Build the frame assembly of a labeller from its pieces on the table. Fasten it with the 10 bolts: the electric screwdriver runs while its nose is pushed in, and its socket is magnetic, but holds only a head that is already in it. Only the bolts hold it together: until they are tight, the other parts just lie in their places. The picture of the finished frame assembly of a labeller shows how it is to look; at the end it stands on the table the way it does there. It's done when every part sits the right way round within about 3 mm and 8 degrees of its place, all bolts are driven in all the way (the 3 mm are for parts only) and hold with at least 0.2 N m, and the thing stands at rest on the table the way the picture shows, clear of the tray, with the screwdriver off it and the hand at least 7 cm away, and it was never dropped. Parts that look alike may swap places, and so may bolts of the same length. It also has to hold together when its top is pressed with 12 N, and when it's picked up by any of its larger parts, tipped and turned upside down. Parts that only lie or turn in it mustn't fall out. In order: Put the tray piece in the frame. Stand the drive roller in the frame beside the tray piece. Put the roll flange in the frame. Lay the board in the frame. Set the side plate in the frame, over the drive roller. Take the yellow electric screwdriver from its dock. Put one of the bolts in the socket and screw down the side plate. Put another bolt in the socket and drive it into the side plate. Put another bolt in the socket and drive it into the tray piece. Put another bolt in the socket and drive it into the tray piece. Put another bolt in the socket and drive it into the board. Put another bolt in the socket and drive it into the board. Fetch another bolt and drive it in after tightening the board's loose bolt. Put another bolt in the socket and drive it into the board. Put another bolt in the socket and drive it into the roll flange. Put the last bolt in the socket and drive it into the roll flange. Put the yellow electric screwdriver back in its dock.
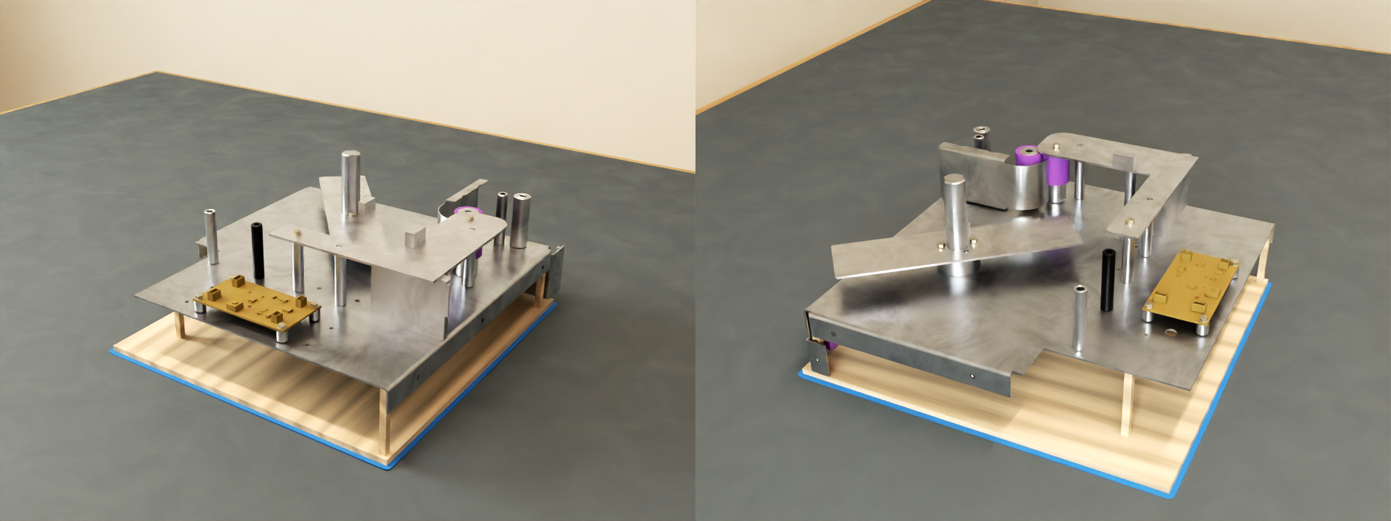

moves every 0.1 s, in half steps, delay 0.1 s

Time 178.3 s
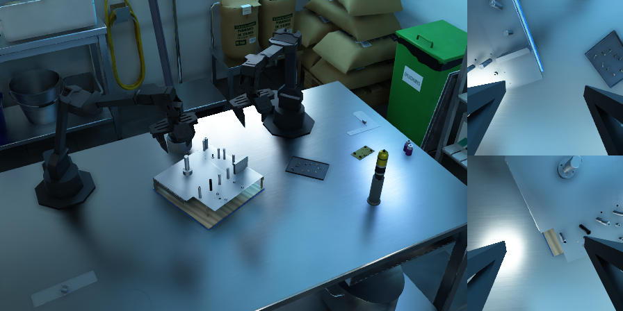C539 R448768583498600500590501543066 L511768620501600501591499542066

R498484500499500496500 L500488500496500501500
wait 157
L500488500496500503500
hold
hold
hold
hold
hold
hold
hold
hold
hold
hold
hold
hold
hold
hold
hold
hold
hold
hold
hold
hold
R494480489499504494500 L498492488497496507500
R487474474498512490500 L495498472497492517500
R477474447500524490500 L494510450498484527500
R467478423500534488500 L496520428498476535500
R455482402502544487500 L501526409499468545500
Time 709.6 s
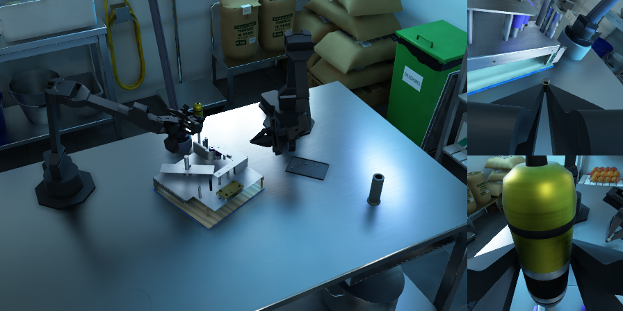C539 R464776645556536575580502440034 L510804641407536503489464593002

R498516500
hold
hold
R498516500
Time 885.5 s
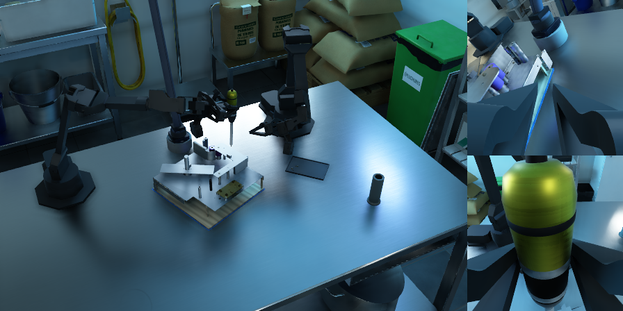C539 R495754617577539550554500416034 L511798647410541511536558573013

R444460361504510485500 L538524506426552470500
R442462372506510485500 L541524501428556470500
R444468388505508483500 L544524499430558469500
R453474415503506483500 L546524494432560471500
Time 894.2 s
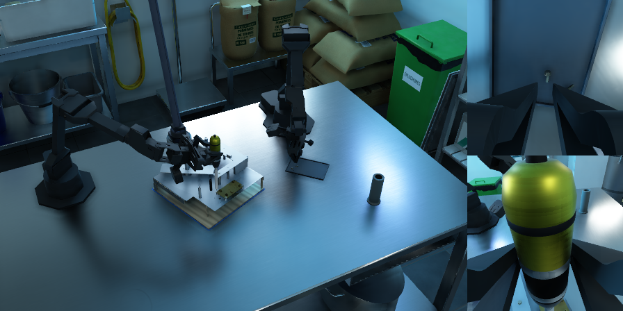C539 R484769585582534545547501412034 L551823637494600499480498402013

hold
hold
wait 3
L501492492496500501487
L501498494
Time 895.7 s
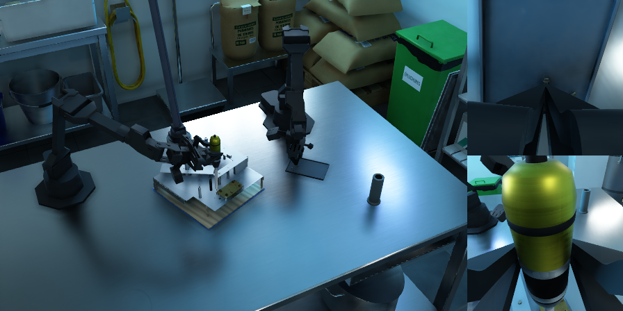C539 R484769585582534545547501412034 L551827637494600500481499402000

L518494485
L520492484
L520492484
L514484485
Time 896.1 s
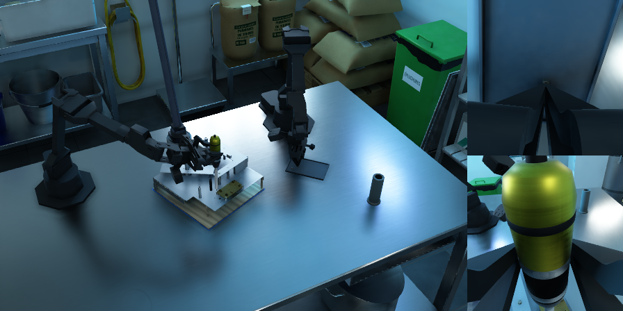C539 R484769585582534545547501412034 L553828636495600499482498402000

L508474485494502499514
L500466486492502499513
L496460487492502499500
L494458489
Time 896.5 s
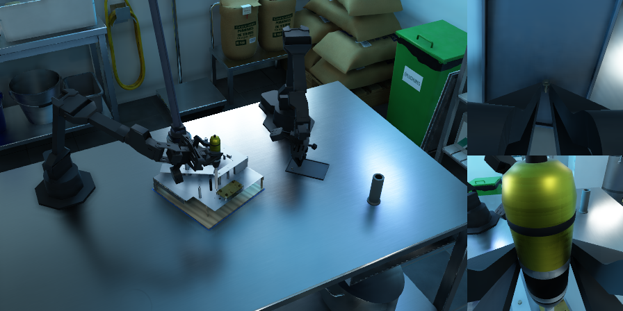C539 R484769585582534545547501412034 L554826636495600499482498402013

L494464489
L496476490494500501500
L497486494496500501500
L499490494
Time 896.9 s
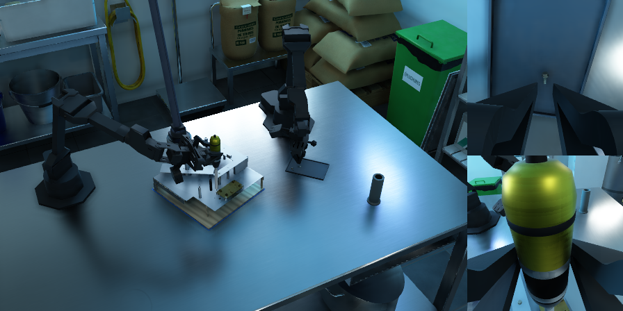C539 R484769585582534545547501412034 L554823636494600499482498402013

hold
hold
hold
R502474502
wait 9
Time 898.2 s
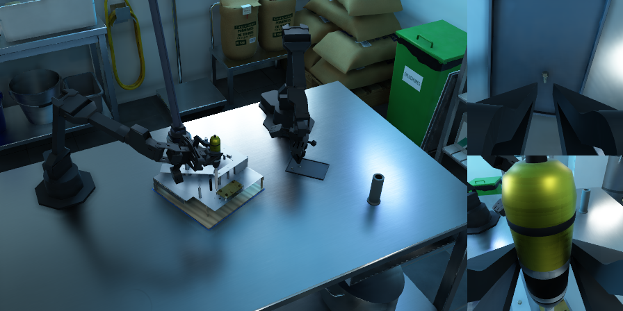C539 R484769585582534545547501412034 L554823636494600499482498402013

hold
hold
hold
hold
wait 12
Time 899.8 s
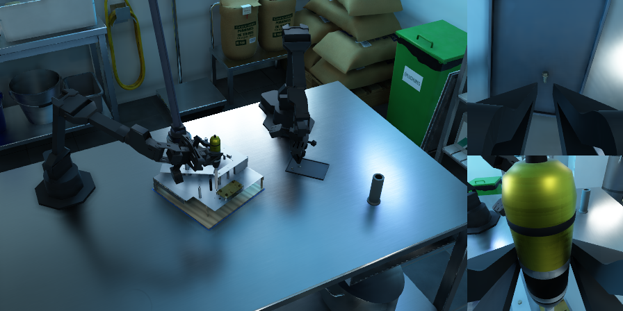C539 R484769585582534545547501412034 L554823636494600499482498402013

hold
hold
hold
hold
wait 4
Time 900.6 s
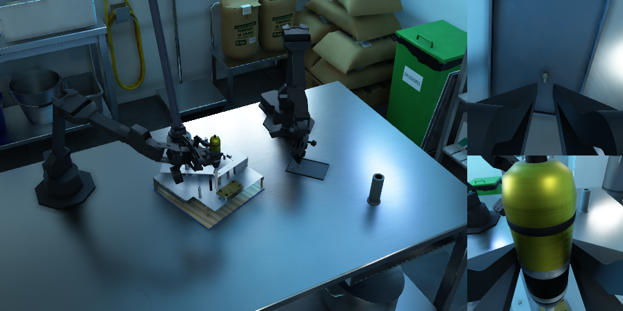C539 R484769585582534545547501412034 L554823636494600499482498402013

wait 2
R500470502 L499494494
R497460505498500490500 L499502496498500500500
R495454507 L500510498500498500500
R495458509 L498518500
R495464509 L498522500
R499474508501502492500 L498520500
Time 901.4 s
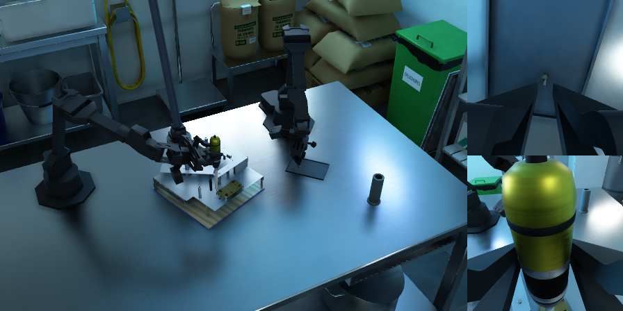C539 R484770585582534545548501412034 L554826636494600499482498402013

R501478506 L498518498
R501478504501502494500 L498514498
R501476504501500494500 L500510498500498500500
L500506498
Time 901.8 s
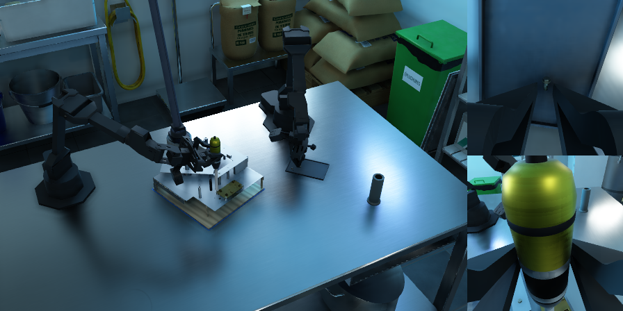C539 R484771585583534545547501412034 L554828636494600499483498402013

L500504498
hold
hold
L499496496496500499500
L501492494
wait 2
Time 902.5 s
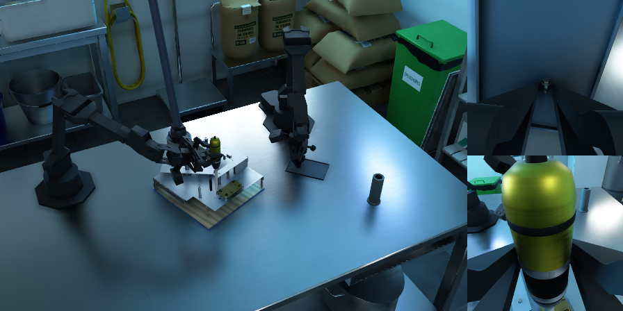C539 R484771585583534545547501412034 L554829636495600499483498402013

L501492492
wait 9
L501492492496500501487
hold
R501474504
L501492494
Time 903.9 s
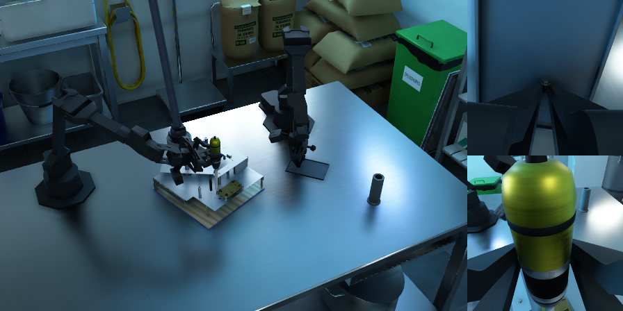C539 R484771585583534545547501412034 L554829636495600499483498402002

hold
R501476504
R501478506
hold
R501480506
hold
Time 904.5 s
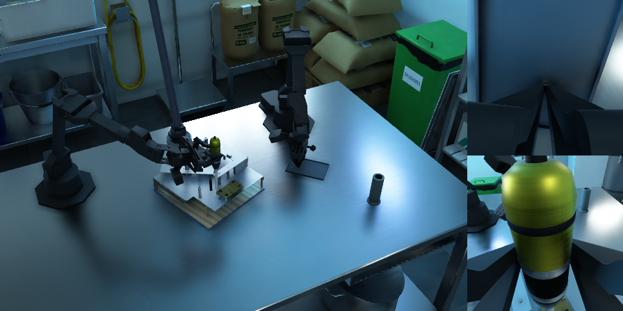C539 R484771586583534545547501412034 L554829636494600499483498402002

R501482504
hold
R502484502
R502486502
hold
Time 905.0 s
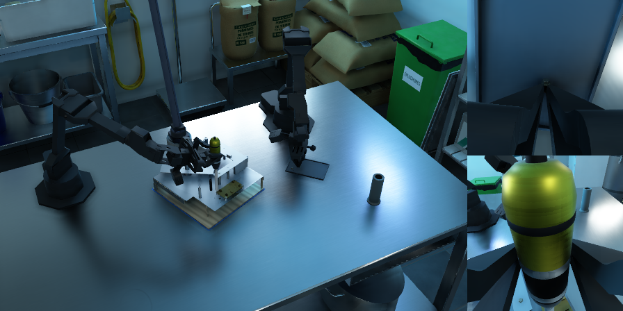C539 R484772586583534545548501412034 L554829636494600499483498402002

R502486502
hold
hold
hold
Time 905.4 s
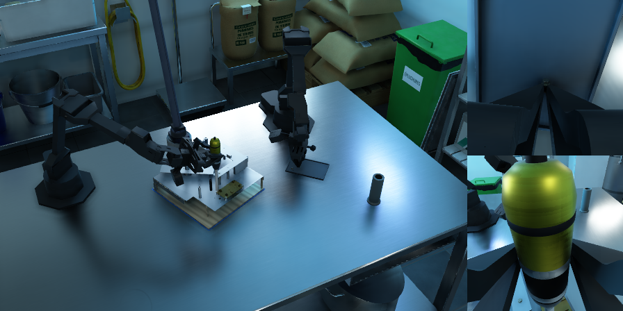C539 R484772586583533545548500412034 L554829636494600499483498402002

hold
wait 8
L501490492
R502484500 L500478490494500499500
R502490500 L500464486494498501500
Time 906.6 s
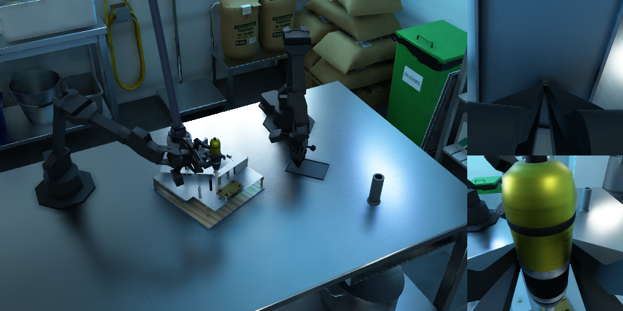C539 R484772586583533545548500412034 L554829636494600499483498402002

R502498500502500498500 L496452487494496503500
R500504500500500500500 L492448489495490505500
R500508500 L481456497500474510500
R500514500500500502500 L471470509507458517500
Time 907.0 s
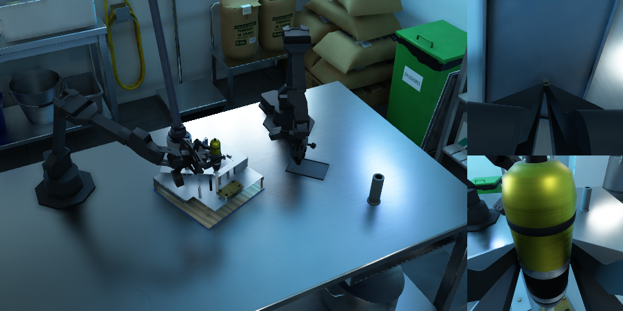C539 R484773586583533545548501412034 L553825636493600500485499401002

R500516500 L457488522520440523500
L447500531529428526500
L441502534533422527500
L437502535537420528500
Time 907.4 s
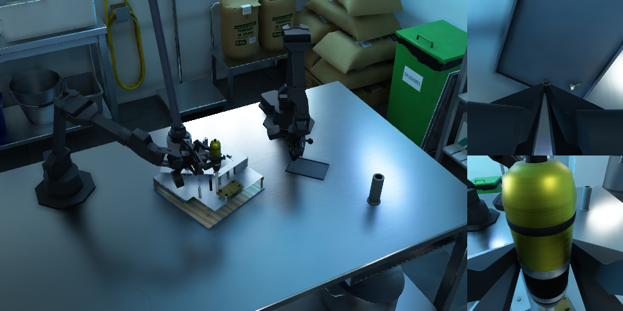C539 R484774586583533545548501412034 L546823640480598507519510402002

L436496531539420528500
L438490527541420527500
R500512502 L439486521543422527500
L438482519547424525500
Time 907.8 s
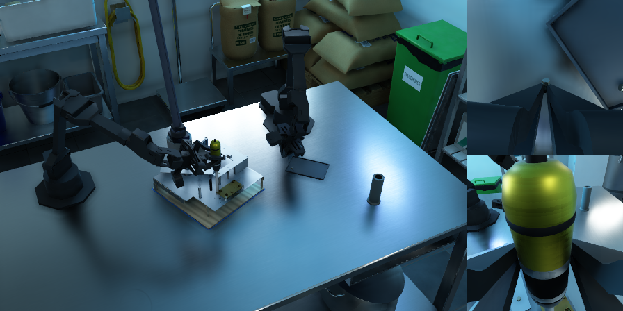C539 R484774586583533545548501412034 L536823645462591514556535425003

L438478515549424524500
R500512502 L439474512551426526500
L441470508553428525500
L442468506555430525500
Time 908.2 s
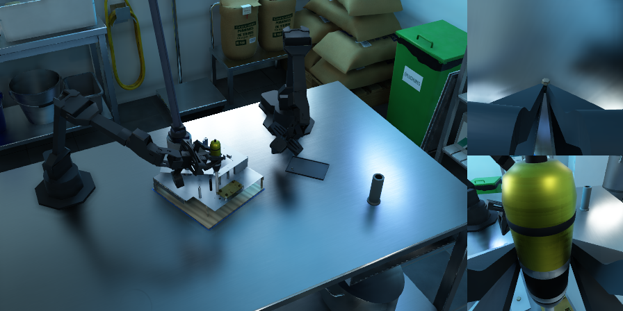C539 R484774586583533545548501412034 L527820647444581518574559467002

R500514502 L445464501559432526500
L447462497559434526500
L450460494562436528500
L452456490564438528500
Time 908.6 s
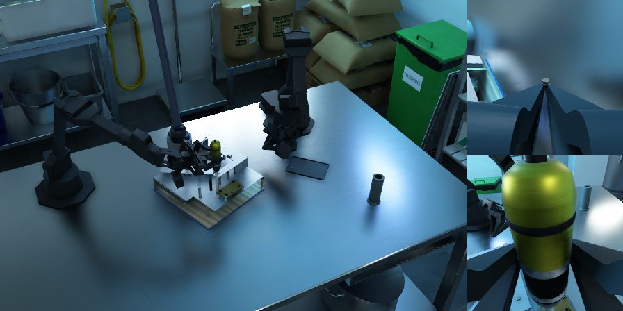C539 R484774586583533545547501412034 L518815648427566517568571517002

L455454487566442529500
L459452483568444529500
L464452480566448529500
L470454479562454528500
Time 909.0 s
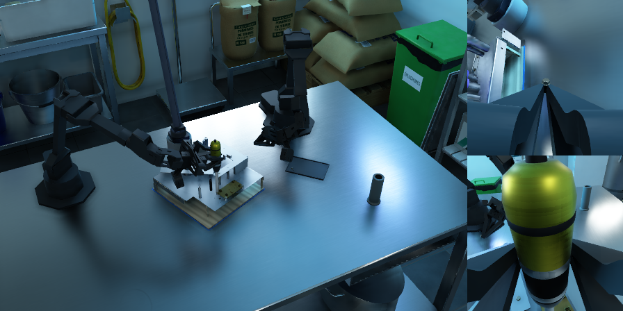C539 R484774586583533545547501412034 L511809646414549512545563563002

L479464483548464522500
L488474488533476515500
L494484491514488508500
R498514502 L499488494500496502500
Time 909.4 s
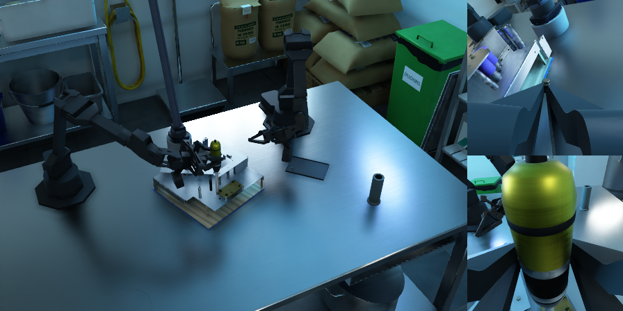C539 R484774586583533545547502412034 L508804643407537507525547585002

hold
hold
hold
hold
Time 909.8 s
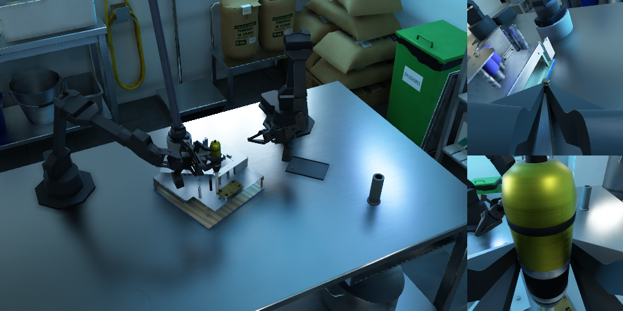C539 R484774586583533545548501412034 L508804643407537506524547585002

hold
hold
hold
hold
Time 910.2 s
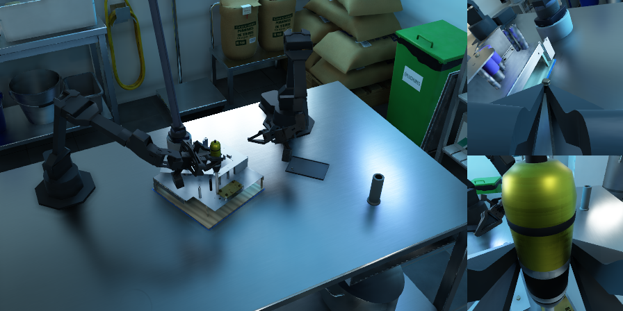C539 R484774586583533545548501412034 L508804643407537506524547585002

R500514502
hold
hold
hold
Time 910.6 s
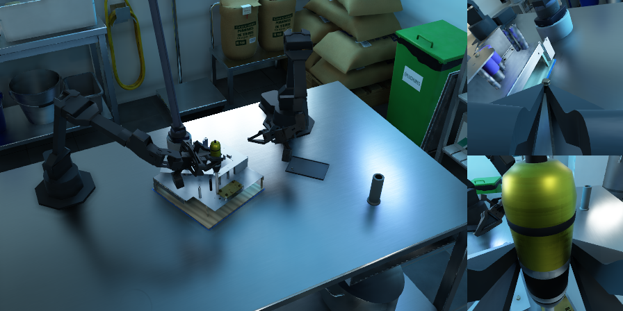C539 R484774586583533545548501412034 L508804643407537506524547585002

hold
hold
hold
hold
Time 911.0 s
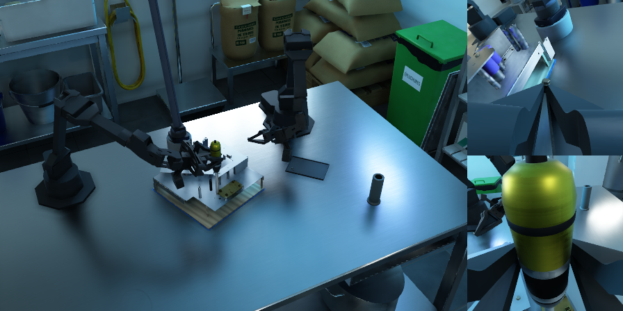C539 R484775586583533545548501412034 L508804643407537506524547585002

hold
hold
hold
hold
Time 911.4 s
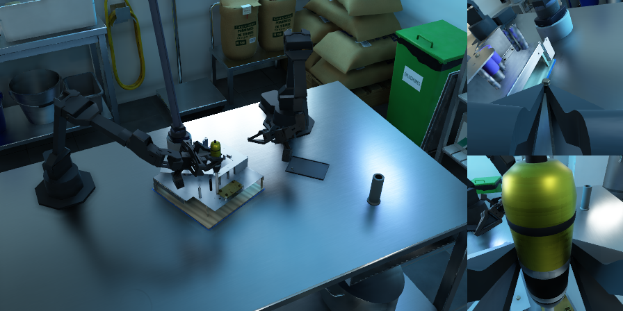C539 R484775586583533545548501412034 L508804643407537506524547585002

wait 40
R498502502
R498466502497500494500 L497490496503496504500
R496432503496500489500 L495486497511494506500
R496420503494500487500 L493480493518488511500
R496416503 L490476491525486514500
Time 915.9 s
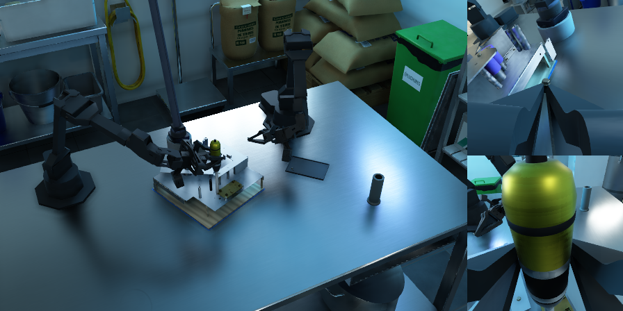C539 R484774586583533545548500412034 L508802643406535506521543588002

R496400503 L490470488529482517500
R496384503 L491466485534480521500
R497372509494500487500 L491462483537480524500
R502372522 L493460481537480526500
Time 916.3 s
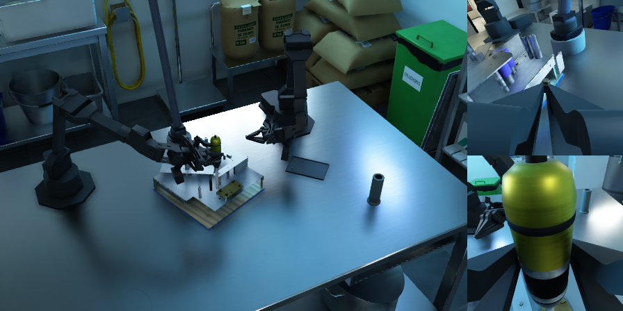C539 R485768586583533545547501412034 L506798641403525501508527596002

R509374543490496490500 L493460481537480524500
R518382568490494491500 L493462481536482522500
R531404596491492493500 L491468483532484521500
R542426615493492497500 L490472488523488518500
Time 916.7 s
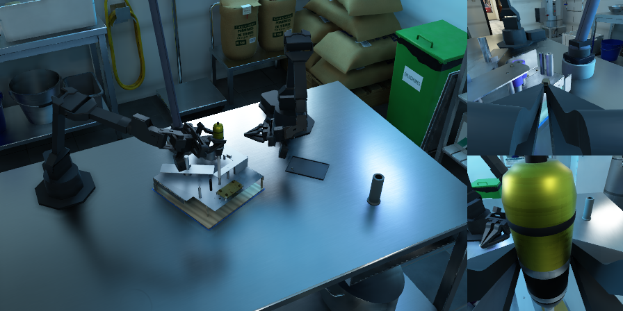C539 R488759593581536545549500413034 L505793638401514495496507600002

R546436630495492497500 L484480491516492513500
R546446638497492496500 L481484493
R539442644497492492500 L477486496
R533434647496492490500 L475484498498498502500
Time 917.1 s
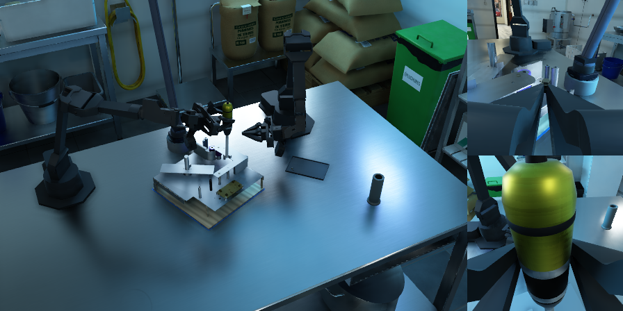C539 R494754614578539549553500415034 L503791637401509493493499600002

R525430646500494488500 L475486498
R520432639502494487500 L476486500
R511438624 L478486500
R505450601502496487500 L480486501
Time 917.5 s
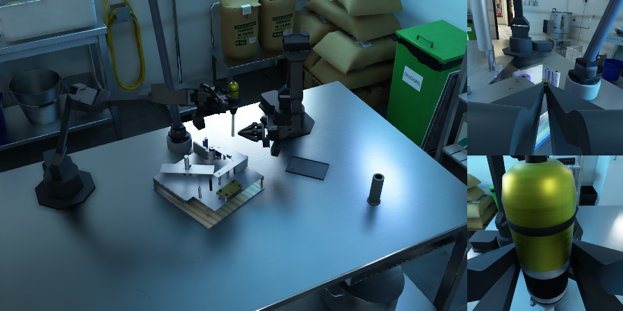C539 R498749637577538552556500417034 L499791637401509493493499600002

R500468573502498489500 L484486501
R498478547505498491500 L488486500
R492468522504500489500 L492486499
R487458504504502487500 L494486499
